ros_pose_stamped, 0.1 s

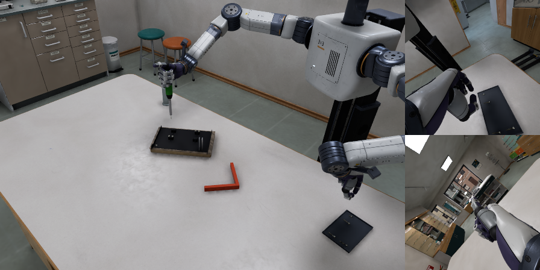R 715 -194 327, 18 98 5, 98 -19 4, 0, tips 54 100 78, 23 34 62, 5 29 64, -11 31 69, -28 42 75. L 326 428 120, -9 22 -97, 93 37 0, 1, tips 17 -35 106, 19 -59 108, 6 -43 74, -10 -40 66, -21 -39 60. Base. Camera 1034 867 856, -32 -74 -59, -92 39 0
right_pose: {position: {x: 0.7149, y: -0.1939, z: 0.3272}, orientation: {x: -0.522, y: -0.450, z: -0.566, w: 0.452}}
right_gripper: {position: 0.0000}
right_thumb: {thumb_x: 0.0541, thumb_y: 0.1004, thumb_z: 0.0778}
right_index: {index_x: 0.0230, index_y: 0.0340, index_z: 0.0616}
right_middle: {middle_x: 0.0053, middle_y: 0.0288, middle_z: 0.0639}
right_ring: {ring_x: -0.0110, ring_y: 0.0313, ring_z: 0.0694}
right_little: {little_x: -0.0281, little_y: 0.0416, little_z: 0.0746}
left_pose: {position: {x: 0.3264, y: 0.4284, z: 0.1201}, orientation: {x: -0.559, y: -0.820, z: -0.068, w: 0.101}}
left_gripper: {position: 0.0009}
left_thumb: {thumb_x: 0.0174, thumb_y: -0.0351, thumb_z: 0.1063}
left_index: {index_x: 0.0187, index_y: -0.0586, index_z: 0.1081}
left_middle: {middle_x: 0.0061, middle_y: -0.0435, middle_z: 0.0743}
left_ring: {ring_x: -0.0097, ring_y: -0.0403, ring_z: 0.0659}
left_little: {little_x: -0.0211, little_y: -0.0391, little_z: 0.0595}
base: {forward: 0.0000, left: 0.0000, turn_left: 0.000}

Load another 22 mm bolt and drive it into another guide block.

right_pose: {position: {x: 0.7140, y: -0.1934, z: 0.3131}, orientation: {x: -0.524, y: -0.451, z: -0.564, w: 0.451}}
right_index: {index_x: 0.0224, index_y: 0.0351, index_z: 0.0612}
right_middle: {middle_x: 0.0052, middle_y: 0.0323, middle_z: 0.0591}
right_ring: {ring_x: -0.0108, ring_y: 0.0331, ring_z: 0.0664}
right_little: {little_x: -0.0283, little_y: 0.0425, little_z: 0.0742}
left_pose: {position: {x: 0.3264, y: 0.4284, z: 0.0991}, orientation: {x: -0.559, y: -0.820, z: -0.068, w: 0.100}}
left_gripper: {position: 0.0007}
left_thumb: {thumb_x: 0.0175, thumb_y: -0.0357, thumb_z: 0.1054}
left_middle: {middle_x: 0.0060, middle_y: -0.0435, middle_z: 0.0738}
left_ring: {ring_x: -0.0097, ring_y: -0.0402, ring_z: 0.0666}
left_little: {little_x: -0.0209, little_y: -0.0392, little_z: 0.0594}
